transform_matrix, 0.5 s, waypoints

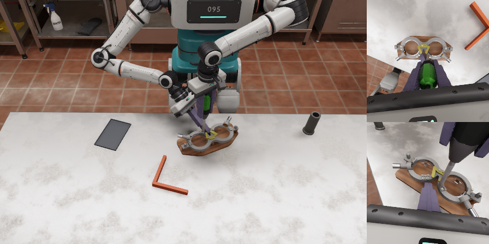R 428 -23 25, 48 59 -64, 78 -63 0, 0. L 453 -40 161, 0 0 -100, 56 -83 0, 33. Base. Camera 1245 -138 984, -67 2 -74, 2 100 0
right matrix: 0.408 0.775 0.482 0.428 0.497 -0.632 0.595 -0.023 0.766 -0.003 -0.643 0.025; gripper: 0.000
left matrix: 0.831 0.557 -0.002 0.453 0.557 -0.831 0.002 -0.040 0.000 -0.003 -1.000 0.161; gripper: 0.033
base: 0.000 0.000 0.000

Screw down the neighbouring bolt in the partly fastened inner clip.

right matrix: 0.431 0.772 0.468 0.426 0.513 -0.636 0.577 -0.027 0.743 -0.009 -0.670 0.011
left matrix: 0.831 0.556 -0.003 0.453 0.556 -0.831 0.002 -0.041 -0.001 -0.003 -1.000 0.154; gripper: 0.010
